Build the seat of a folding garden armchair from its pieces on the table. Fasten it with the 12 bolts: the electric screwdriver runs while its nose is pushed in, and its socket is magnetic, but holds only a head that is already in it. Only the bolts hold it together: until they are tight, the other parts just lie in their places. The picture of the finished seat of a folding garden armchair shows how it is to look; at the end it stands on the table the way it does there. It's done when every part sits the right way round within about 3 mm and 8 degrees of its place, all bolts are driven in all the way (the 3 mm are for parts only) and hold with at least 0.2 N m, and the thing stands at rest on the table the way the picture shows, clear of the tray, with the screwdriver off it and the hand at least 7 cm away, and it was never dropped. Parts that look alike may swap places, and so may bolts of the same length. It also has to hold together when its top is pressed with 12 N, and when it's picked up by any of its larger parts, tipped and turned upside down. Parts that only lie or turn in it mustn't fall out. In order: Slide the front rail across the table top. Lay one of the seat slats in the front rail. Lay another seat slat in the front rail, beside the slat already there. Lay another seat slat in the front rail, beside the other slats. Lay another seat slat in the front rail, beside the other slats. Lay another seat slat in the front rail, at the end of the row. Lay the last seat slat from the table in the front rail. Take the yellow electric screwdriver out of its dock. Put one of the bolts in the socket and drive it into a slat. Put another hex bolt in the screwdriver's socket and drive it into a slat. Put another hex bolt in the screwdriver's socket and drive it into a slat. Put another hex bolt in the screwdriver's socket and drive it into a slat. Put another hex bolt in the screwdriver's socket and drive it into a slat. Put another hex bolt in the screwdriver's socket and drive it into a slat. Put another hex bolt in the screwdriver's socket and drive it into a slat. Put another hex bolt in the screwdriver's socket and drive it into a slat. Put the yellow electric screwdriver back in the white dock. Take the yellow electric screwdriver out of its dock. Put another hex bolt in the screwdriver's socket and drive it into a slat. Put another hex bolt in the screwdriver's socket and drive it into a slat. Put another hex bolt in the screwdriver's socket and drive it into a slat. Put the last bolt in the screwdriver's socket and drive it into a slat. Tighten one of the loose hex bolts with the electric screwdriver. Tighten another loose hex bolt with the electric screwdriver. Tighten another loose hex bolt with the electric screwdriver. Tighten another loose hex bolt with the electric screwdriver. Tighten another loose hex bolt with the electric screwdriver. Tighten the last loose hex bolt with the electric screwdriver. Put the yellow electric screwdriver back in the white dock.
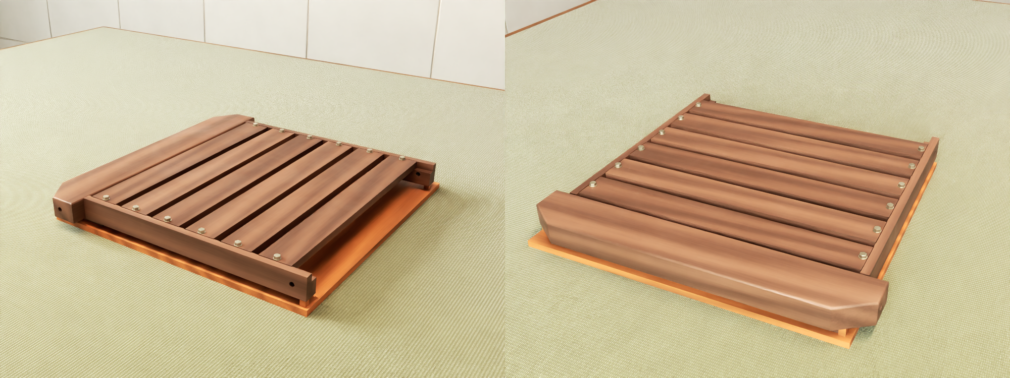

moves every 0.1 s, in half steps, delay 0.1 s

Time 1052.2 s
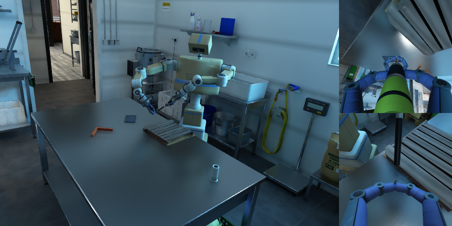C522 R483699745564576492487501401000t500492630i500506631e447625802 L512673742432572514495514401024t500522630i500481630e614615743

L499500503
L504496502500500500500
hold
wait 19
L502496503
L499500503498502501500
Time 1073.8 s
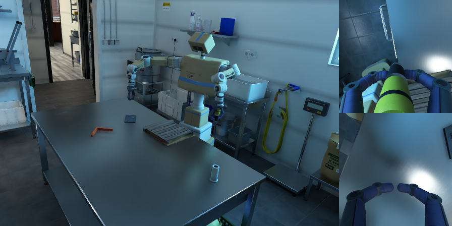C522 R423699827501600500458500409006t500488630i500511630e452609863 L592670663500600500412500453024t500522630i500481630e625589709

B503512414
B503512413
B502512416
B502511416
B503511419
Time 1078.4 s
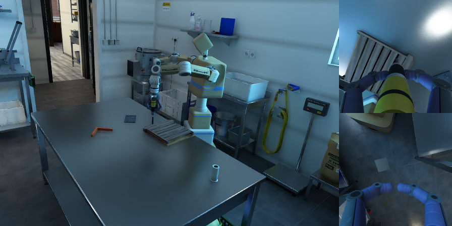C522 R476699926500600499407500464006t500488630i500511630e525609933 L483671690500600498405500530024t500522630i500481630e536589700

L508514495487516501500
L507510496491510501500
L504506500
L503504501
L503504501
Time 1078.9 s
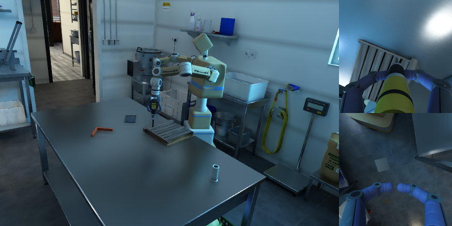C522 R476699926500600499407500464006t500488630i500511630e525609933 L484675688499599488409503540024t500522630i500481630e537590698

L504504500
L504502500
hold
L503498501
hold
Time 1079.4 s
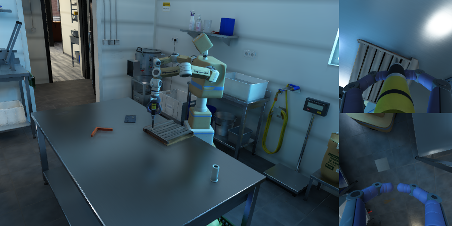C522 R476699926500600499407500464006t500488630i500511630e525609933 L483677688499599488409503540024t500522630i500481630e537591698

hold
hold
hold
hold
hold
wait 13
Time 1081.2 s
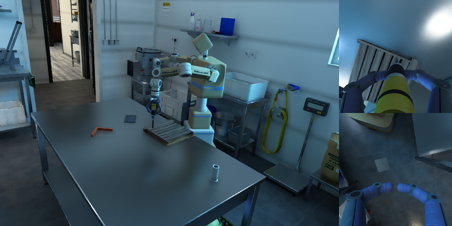C522 R476699926500600499407500464006t500488630i500511630e525609933 L483677688499599488409503540024t500522630i500481630e537591698

hold
hold
hold
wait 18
L504498500
L504502500
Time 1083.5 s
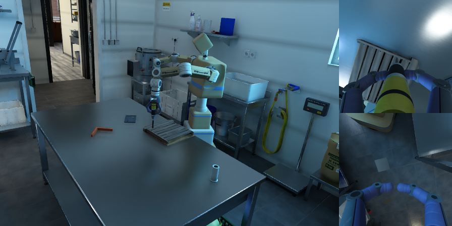C522 R476699926500600499407500464006t500488630i500511630e525609933 L483677688499599488409503540024t500522630i500481630e537591698

L504508500
L504510500
L506508501
L504504502
L503502501
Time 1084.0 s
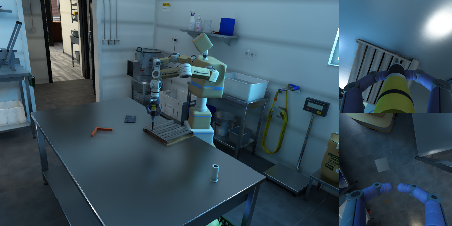C522 R476699926500600499407500464006t500488630i500511630e525609933 L484679688499599488409503540024t500522630i500481630e537592698

L503502501
L503502501
hold
hold
L503496498
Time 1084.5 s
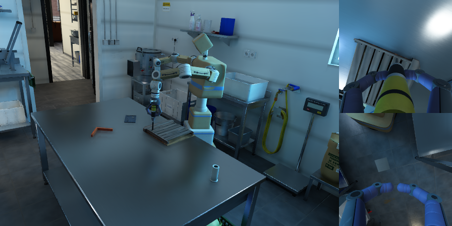C522 R476699926500600499407500464006t500488630i500511630e525609933 L483681688499599488409503540024t500522630i500481630e536593698

hold
L506496498
L508496502
L505496504
L502496503
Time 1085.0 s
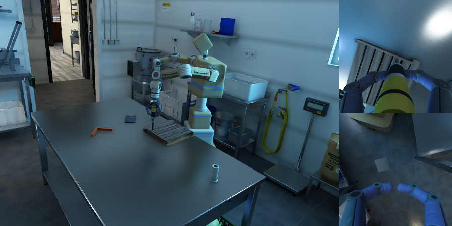C522 R476699926500600499407500464006t500488630i500511630e525609933 L484681688499599489409503540024t500522630i500481630e537593698

L500496500
hold
L505496497
hold
L507496500
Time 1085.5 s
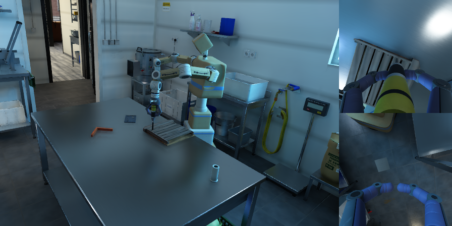C522 R476699926500600499407500464006t500488630i500511630e525609933 L483681688499599488409503540024t500522630i500481630e537593698

hold
L503496501
L503498501
L503498501
hold
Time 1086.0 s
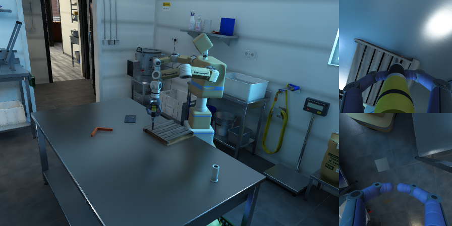C522 R476699926500600499407500464006t500488630i500511630e525609933 L484681688499599488409503540024t500522630i500481630e537593698

hold
hold
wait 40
L503498501
L503502501
L503502501
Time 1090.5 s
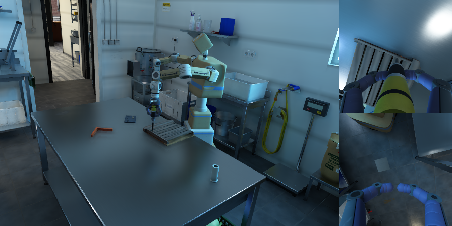C522 R476699926500600499407500464006t500488630i500511630e525609933 L484681688499599488409503540024t500522630i500481630e537593698

L503500501
L501498502
L502496503
L502496503
L503498501
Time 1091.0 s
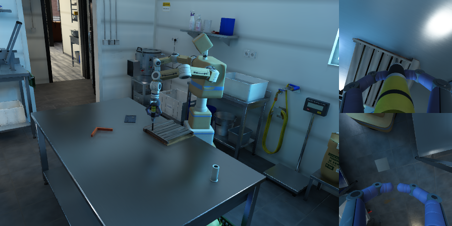C522 R476699926500600499407500464006t500488630i500511630e525609933 L483682689499599488409503540024t500522630i500481630e536594698

hold
L504500500
L503498501
hold
L503496501
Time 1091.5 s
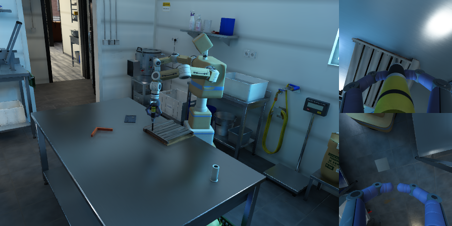C522 R476699926500600499407500464006t500488630i500511630e525609933 L483683689499599488409503540024t500522630i500481630e536594699

L503496501
hold
hold
L504496500
hold
L505496497
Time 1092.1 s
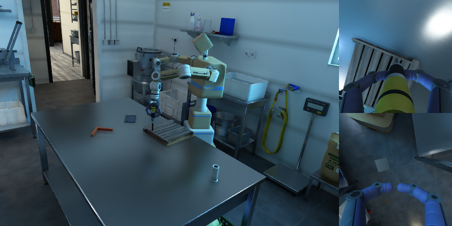C522 R476699926500600499407500464006t500488630i500511630e525609933 L483683689499599488409504540024t500522630i500481630e536594699

hold
hold
L506496498
hold
L504498500
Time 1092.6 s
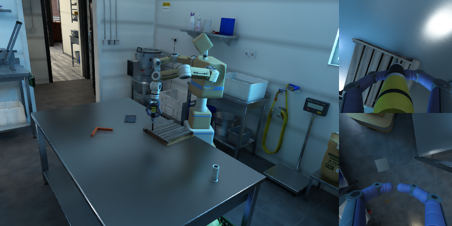C522 R476699926500600499407500464006t500488630i500511630e525609933 L483683688498599489409503540024t500522630i500481630e536594698

L504498502
L502498503
hold
hold
hold
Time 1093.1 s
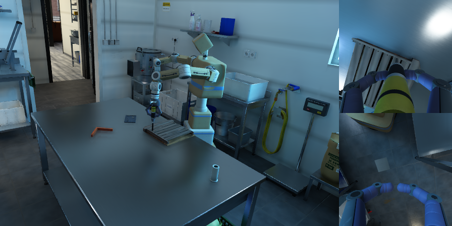C522 R476699926500600499407500464006t500488630i500511630e525609933 L483683689499599488409503540024t500522630i500481630e536594698

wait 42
L504500500
L504502500
L504504500
L503506498
L503506498
L504508500
hold
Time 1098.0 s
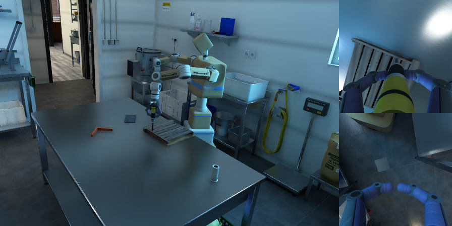C522 R476699926500600499407500464006t500488630i500511630e525609933 L483683689498599488409503540024t500522630i500481630e536595699

hold
hold
hold
hold
hold
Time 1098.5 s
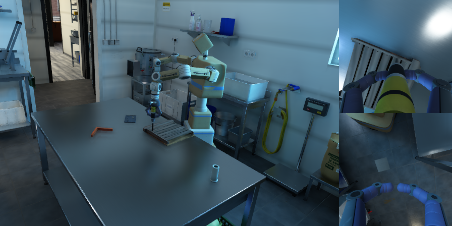C522 R476699926500600499407500464006t500488630i500511630e525609933 L483684689498599488409503540024t500522630i500481630e536595699

hold
hold
hold
hold
hold
